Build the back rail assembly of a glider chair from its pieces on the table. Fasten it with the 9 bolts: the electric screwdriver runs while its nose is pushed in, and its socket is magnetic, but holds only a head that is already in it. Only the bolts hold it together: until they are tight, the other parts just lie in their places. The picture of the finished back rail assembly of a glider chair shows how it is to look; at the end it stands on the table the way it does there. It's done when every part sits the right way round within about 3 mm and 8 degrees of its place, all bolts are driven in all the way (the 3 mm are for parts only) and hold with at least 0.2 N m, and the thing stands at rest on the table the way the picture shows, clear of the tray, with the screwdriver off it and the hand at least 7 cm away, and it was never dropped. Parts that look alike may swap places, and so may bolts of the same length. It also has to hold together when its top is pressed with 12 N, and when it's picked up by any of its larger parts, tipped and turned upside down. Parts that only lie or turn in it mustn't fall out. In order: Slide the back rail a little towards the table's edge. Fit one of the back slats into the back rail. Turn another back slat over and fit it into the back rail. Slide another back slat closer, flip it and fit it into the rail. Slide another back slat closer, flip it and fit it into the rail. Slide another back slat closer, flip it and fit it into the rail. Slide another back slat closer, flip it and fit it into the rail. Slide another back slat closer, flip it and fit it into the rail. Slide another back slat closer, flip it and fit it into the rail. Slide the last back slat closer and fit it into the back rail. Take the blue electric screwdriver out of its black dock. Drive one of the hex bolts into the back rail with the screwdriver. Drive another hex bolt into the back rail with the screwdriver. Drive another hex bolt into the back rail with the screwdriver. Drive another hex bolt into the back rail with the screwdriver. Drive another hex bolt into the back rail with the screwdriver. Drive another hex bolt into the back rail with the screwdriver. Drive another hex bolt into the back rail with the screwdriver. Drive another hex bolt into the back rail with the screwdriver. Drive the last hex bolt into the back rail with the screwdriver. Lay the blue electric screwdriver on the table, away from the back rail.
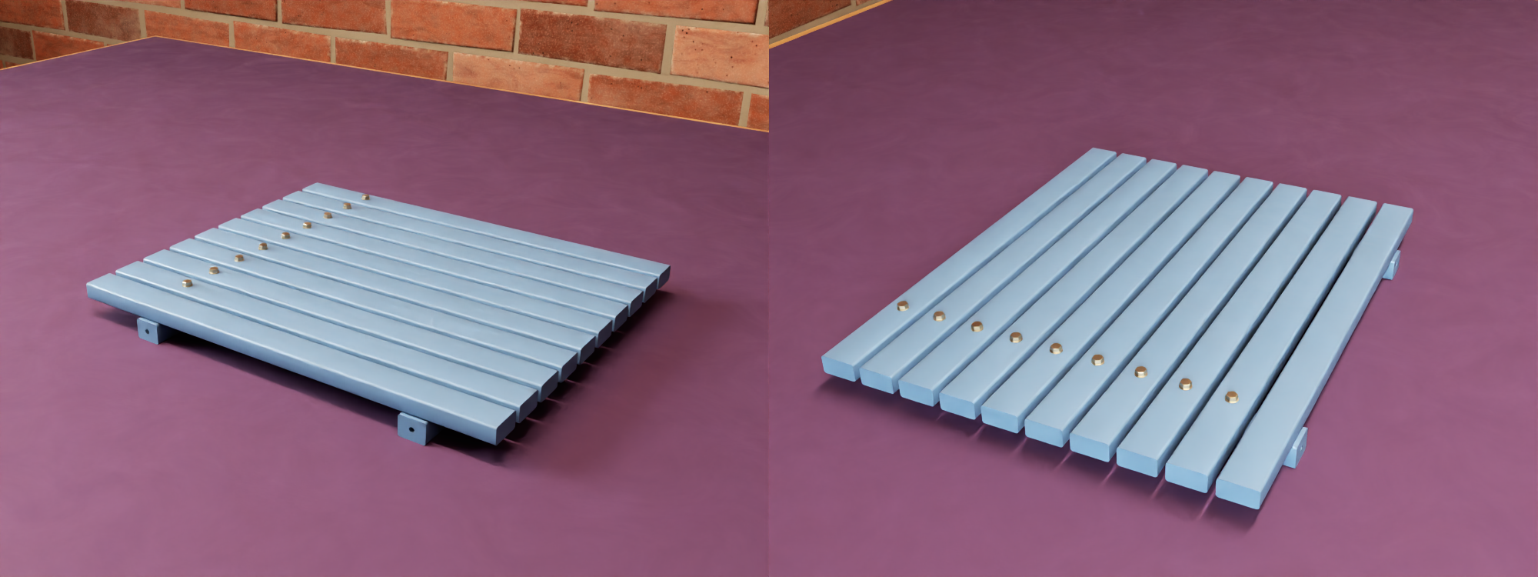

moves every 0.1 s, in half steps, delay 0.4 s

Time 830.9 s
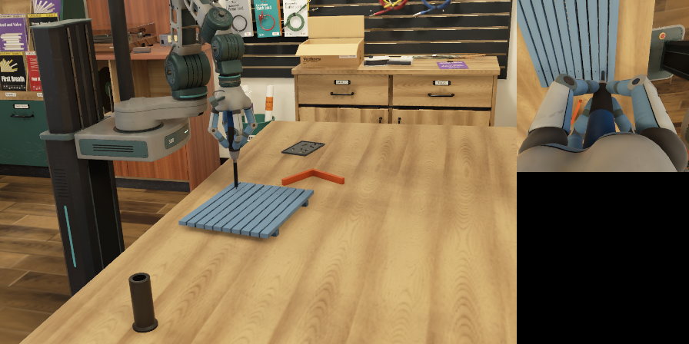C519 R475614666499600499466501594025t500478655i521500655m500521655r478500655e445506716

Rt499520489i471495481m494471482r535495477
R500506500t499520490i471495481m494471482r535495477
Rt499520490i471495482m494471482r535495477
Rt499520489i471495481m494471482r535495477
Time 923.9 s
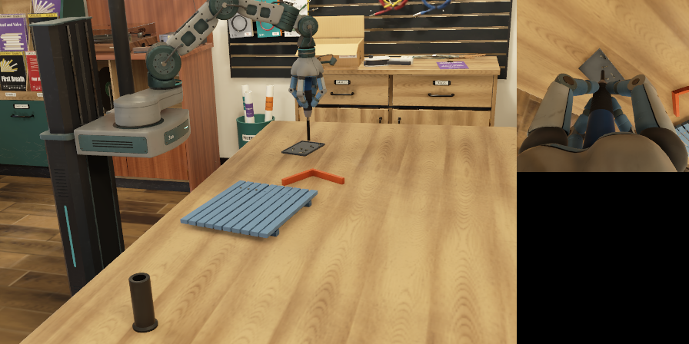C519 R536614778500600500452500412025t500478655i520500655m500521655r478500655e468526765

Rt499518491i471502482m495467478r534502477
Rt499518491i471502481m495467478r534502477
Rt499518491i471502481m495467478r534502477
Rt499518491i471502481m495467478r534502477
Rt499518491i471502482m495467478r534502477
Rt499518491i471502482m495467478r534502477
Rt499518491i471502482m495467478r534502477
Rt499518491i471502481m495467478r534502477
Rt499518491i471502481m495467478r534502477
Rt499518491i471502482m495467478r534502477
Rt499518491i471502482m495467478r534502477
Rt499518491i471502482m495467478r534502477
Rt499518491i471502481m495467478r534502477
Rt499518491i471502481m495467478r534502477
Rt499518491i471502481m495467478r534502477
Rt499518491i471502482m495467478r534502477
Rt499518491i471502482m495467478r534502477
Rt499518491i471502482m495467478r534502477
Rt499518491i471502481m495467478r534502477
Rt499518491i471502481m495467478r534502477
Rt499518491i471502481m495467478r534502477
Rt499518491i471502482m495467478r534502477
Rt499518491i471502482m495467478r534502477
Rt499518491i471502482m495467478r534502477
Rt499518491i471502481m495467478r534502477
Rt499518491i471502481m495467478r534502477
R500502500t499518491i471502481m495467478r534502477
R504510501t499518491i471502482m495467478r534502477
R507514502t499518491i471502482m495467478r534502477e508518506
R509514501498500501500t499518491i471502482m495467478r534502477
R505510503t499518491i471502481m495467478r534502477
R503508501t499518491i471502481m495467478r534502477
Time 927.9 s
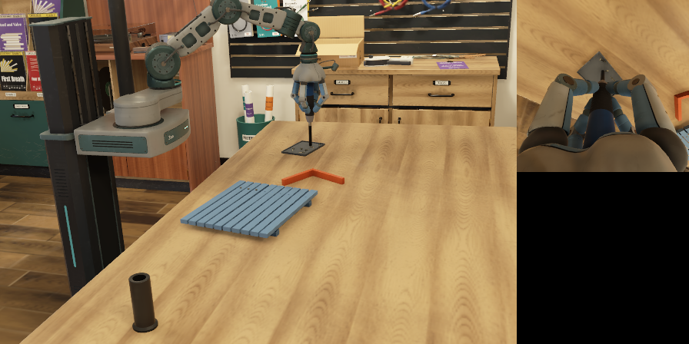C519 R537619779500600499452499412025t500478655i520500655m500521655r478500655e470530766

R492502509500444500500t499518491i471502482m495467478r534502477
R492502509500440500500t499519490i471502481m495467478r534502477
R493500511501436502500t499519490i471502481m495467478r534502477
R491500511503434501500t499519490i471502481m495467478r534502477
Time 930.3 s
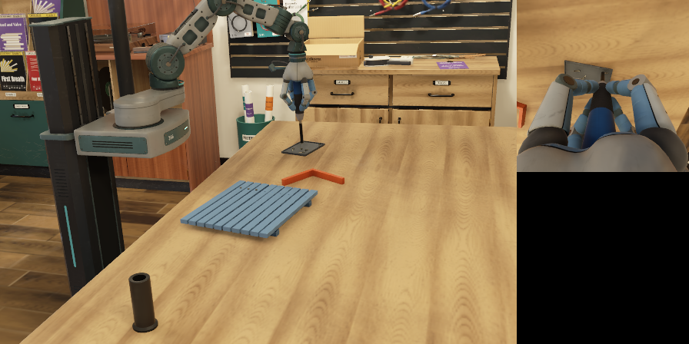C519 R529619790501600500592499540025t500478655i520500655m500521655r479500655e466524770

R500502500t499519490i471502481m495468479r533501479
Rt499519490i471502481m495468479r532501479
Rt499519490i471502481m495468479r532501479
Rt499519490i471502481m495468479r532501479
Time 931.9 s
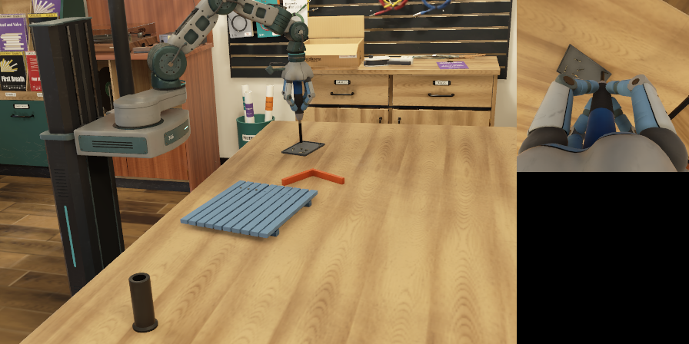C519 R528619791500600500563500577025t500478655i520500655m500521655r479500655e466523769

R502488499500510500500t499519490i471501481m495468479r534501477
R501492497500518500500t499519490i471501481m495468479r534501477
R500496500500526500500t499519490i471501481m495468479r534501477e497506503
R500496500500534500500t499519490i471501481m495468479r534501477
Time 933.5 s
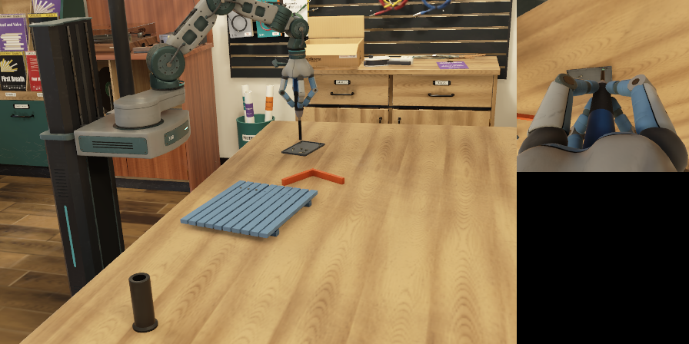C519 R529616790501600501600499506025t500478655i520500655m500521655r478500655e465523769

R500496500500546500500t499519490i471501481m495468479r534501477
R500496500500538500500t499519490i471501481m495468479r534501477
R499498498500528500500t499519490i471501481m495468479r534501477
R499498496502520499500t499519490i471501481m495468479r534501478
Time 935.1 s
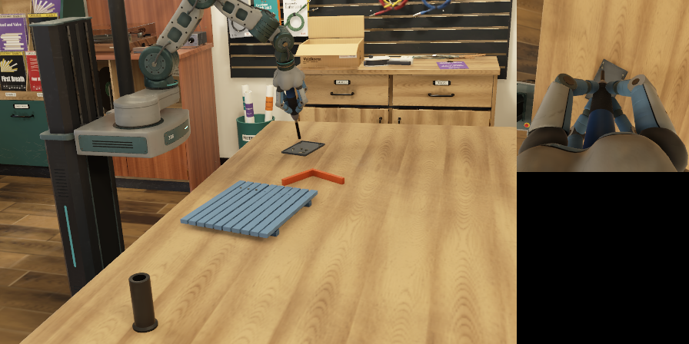C519 R522617775516591537564519425024t500478655i520500655m500521655r478500655e455516750

R486544463541508495500t499519490i471501481m495468479r534501477
R489538472533506498500t499519490i471501481m495468479r534501477e519586416
R491532480525504498500t499519490i471501482m495468479r534501478
R491524486518502498500t499519490i471501482m495468479r534501478
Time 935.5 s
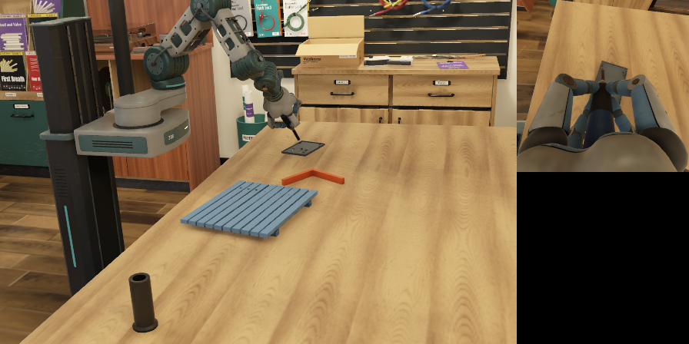C519 R517626762529567569557546432024t500478655i520500655m500521655r478500655e463526724

R494516489512502498500t499519490i471501481m495468479r534501477
R496514493510502499500t499519490i471501481m495468479r534501477
R497510497506502500500t499519491i471501482m495468479r534501478
R499504496t499519490i471501482m495468479r534501478
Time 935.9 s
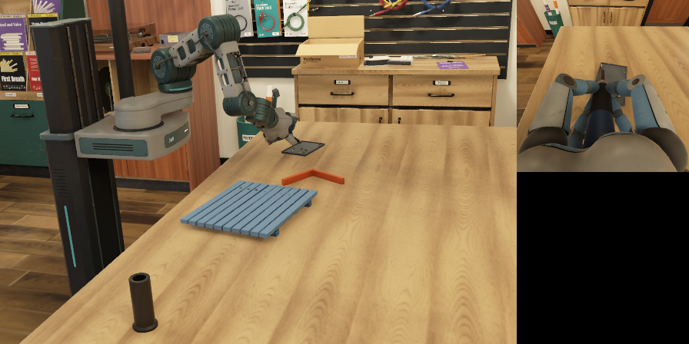C519 R515634756534547582555561442024t500478655i520500655m500521655r478500655e468544705

R499500498t499519491i471501482m495468479r534501478
Rt499519490i471501482m495468479r534501477
Rt499519490i471501482m495468479r534501477
R500500500502500499500t499519490i471501482m495468479r534501477
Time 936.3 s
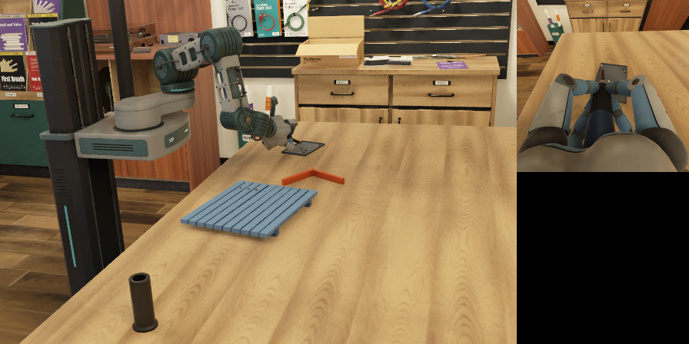C519 R514637754536540584555564446024t500478655i520500655m500521655r478500655e469551699

Rt499519490i471501482m495468479r534501477
Rt499519490i471501482m495468479r534501477
Rt499519490i471501482m495468479r534501477
Rt499519490i471501482m495468479r534501477
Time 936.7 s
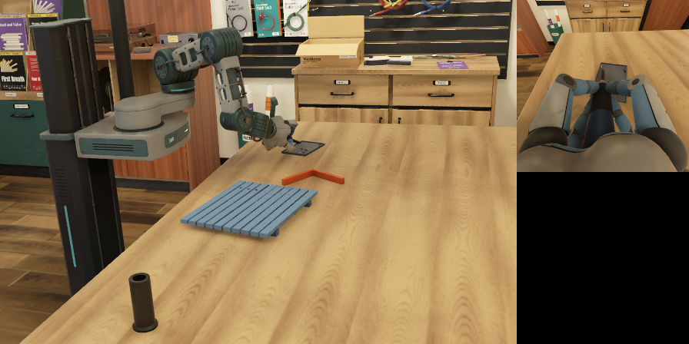C519 R514637754536540584554564446024t500478655i520500655m500521655r478500655e469551698

Rt499519490i471501482m495468479r534501477
Rt499519490i471501482m494468479r534501477
Rt499519490i471501482m494468479r534501477
Rt499519490i471501482m494467479r534501477
Rt499519490i472501482m494467479r534501477
Rt499519490i472501482m494467479r534501477
Rt499519490i472501482m494467479r534501477
Rt499519490i472501482m494467479r534501477
Rt499519490i472501482m494467478r534501477
Rt499519490i472501482m494467478r534501477
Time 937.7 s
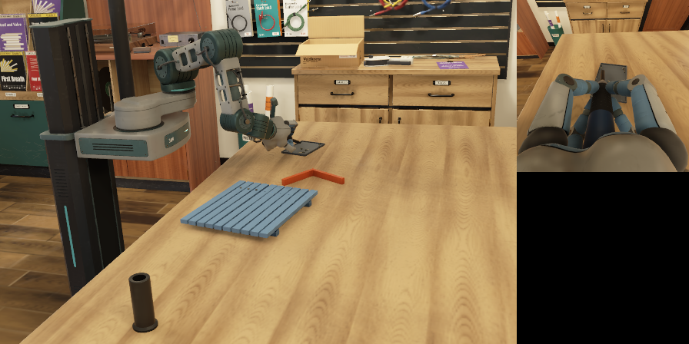C519 R514637754536539585555565447024t500478655i520500655m500521655r478500655e469552698

Rt499519490i472501482m494467478r534501477
Rt499519490i472501482m494467478r534501477
R499502504t499519490i472501482m494467478r534501477
R502506512t499519490i472501482m494467478r534501477
R504506518t499519490i472501482m494467478r534501477
R504506518t499519490i472501482m494467478r534501477
R502506514t499519490i472501482m494467478r535501477
R502506512t499519490i472501482m494467478r535501477
R502504508t499519490i472501482m494467478r534501477
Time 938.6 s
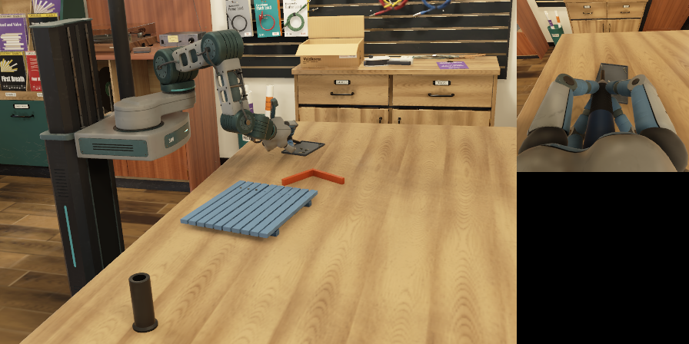C519 R514638756536539585555565447024t500478655i520500655m500521655r478500655e470552699

R502504506t499519490i472501482m494467478r534501477
R501504504t499519490i472501482m494467478r534501477
R501504504t499519490i472501482m494467478r535501477
R502502506t499519490i472501482m494467478r535501477
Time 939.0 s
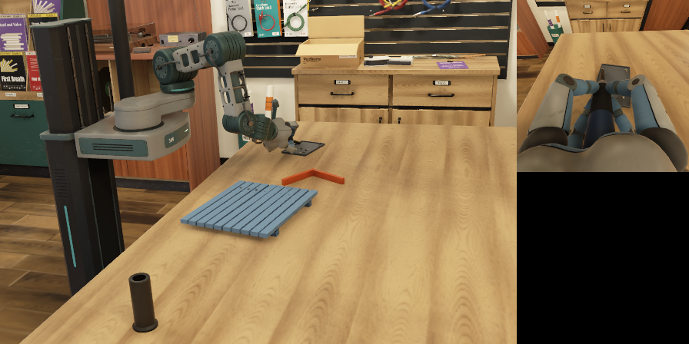C519 R515639759536539585555565447024t500478655i520500655m500521655r478500655e471554700

R502500508t499519490i472501482m494467478r535501477
R502500508499500503500t499519490i472501482m494467478r535501476
R502500506t499519490i472501482m494467478r535501476
R503500503t499519490i472501482m494467478r535501476
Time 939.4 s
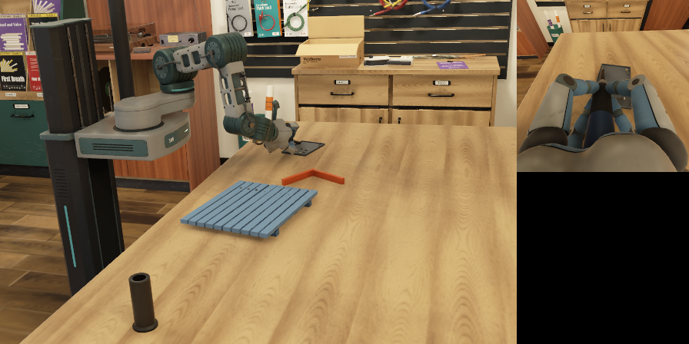C519 R516640760536539585555565447024t500478655i520500655m500521655r478500655e472555701

R503498503t499518490i472501482m494467478r535501476
R501498504t499518491i472501483m494467478r535501477
R501500504t499518491i472501483m494467478r535501477
R499500504t499518491i472501483m494467478r535501477
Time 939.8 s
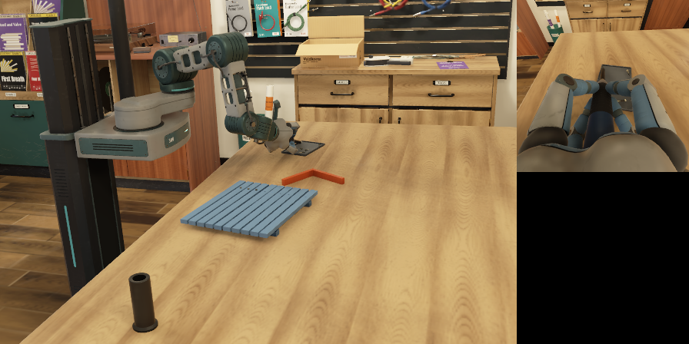C519 R516641761535540585554565447024t500478655i520500655m500521655r478500655e473555702

R500498506t499518491i472501483m494467478r535501476
R498498507t499518491i472501483m494467478r535501476
R496498508t499518491i472501483m494467478r535501476
R496500506t499518491i472501483m494467478r535501477
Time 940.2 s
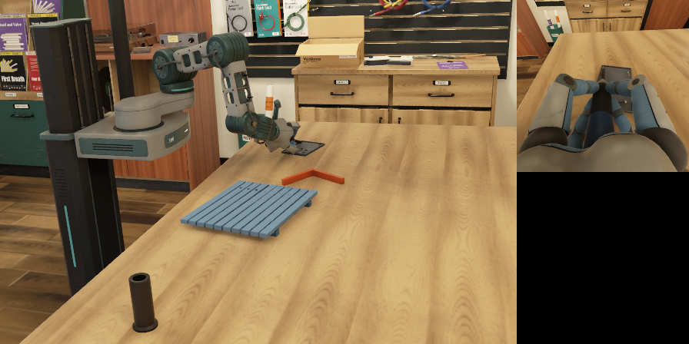C519 R517641762535540585554565447024t500478655i520500655m500521655r478500656e473555702

Rt499518491i472501483m494467478r535501476
Rt499518491i473501483m494467478r535501476
Rt499518491i473501483m494467478r535501476
Rt499518491i473501483m494467478r535501476
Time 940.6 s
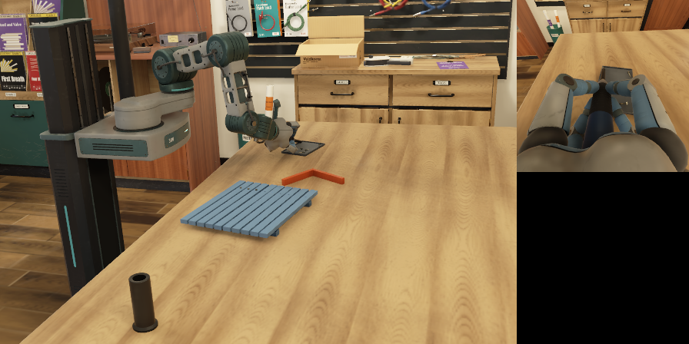C519 R516640763536540585554565447024t500478655i520500655m500521655r478500656e473554703

Rt499518491i473502483m494467478r535501476
R499500504496496495500t499518491i473502483m494467478r535501476
R499500503493492485500t499518491i473502483m494467478r535501476
R499500503489488474500t499518491i473502484m494467478r535501476
R501500502485484467500t499518491i473502484m494467478r535501476
R501500504481480460500t499518491i473502484m494467478r535501476e488506514
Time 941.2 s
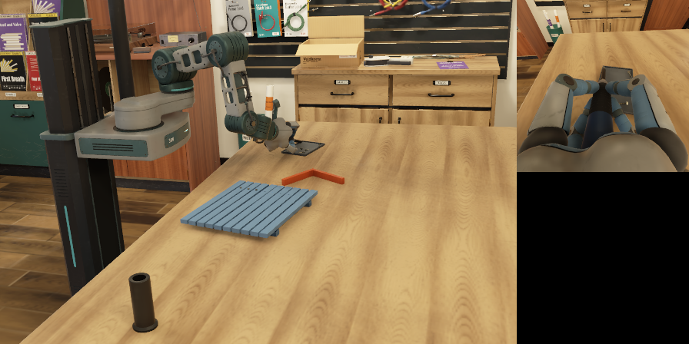C519 R516641763536540585554565447024t500478655i520500655m500521655r478500656e473554703

R499500504479478454500t499518491i473502484m494467478r535501476
R497500503480476452500t499518491i473502484m494467478r535501476
R499502503480476452500t499519490i473502483m494467478r535501476
R501502502478476452500t499519490i473502483m494467478r535501476
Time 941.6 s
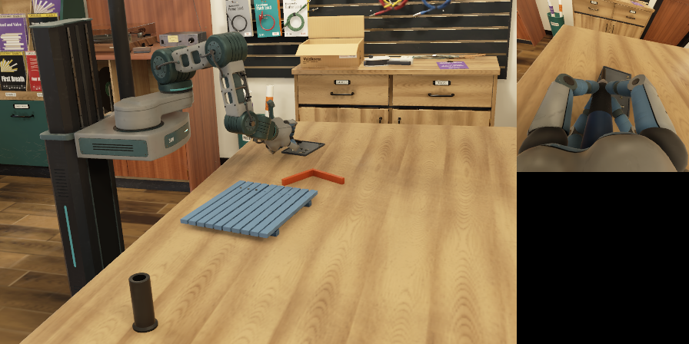C519 R516641763536540584570548448024t500478655i520500655m500521655r478500656e472555704

R499500504478476452500t499519490i473502483m494467478r535501476
R499500504478476450500t499519490i473501484m494467478r535501476
R499500503480476450500t499519490i473501483m494467478r535501475e483512514
R498500501480478452500t499519490i473501484m494468479r535501476
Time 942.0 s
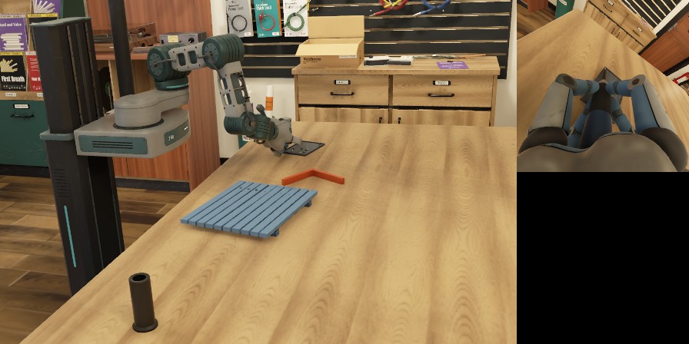C519 R516641763536539585589513456024t500478655i520500655m500521655r478500656e470556706

R498500501478478452500t499519490i473501484m494468479r535501476
R500498500478476452500t499519490i473501484m494468479r535501476
R500500500478476452500t499519490i473501484m494467479r535501476
R500500500478478452500t499519490i473501484m494467479r535501476
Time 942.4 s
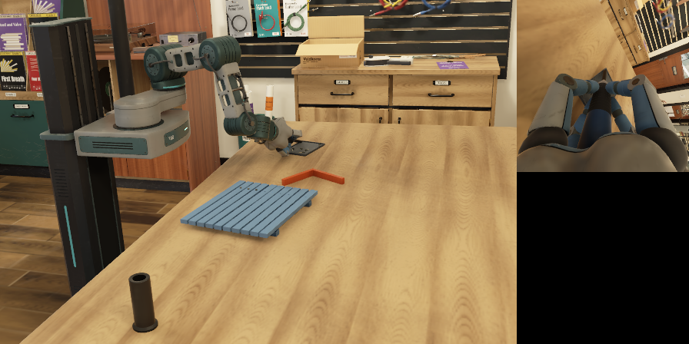C519 R516641763536539585593474473024t500478655i520500655m500521655r478500656e467558708

R500500500478478452500t499519490i473501484m494468479r535501476
R500500500480478456500t499519490i473501484m494468479r535501476e487514511
R500500500482480457500t499519490i473501484m494468479r535501476
R501500502484482463500t499519490i473501484m494468479r535501476
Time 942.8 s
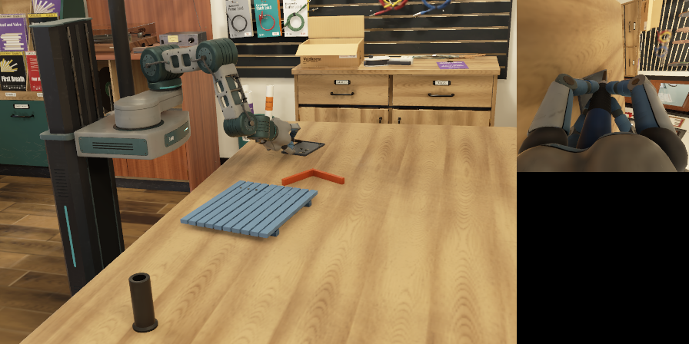C519 R516641763536539585580440494024t500478655i520500655m500521655r478500656e464560710

R500500500486486471500t499519490i473501484m494468479r534501477
R502496499489490478500t499519490i473501484m494468479r534501477
R504492499494494487500t499519490i473501484m494468479r534501477
R506486498494496494500t499519490i473501484m494468479r535501476
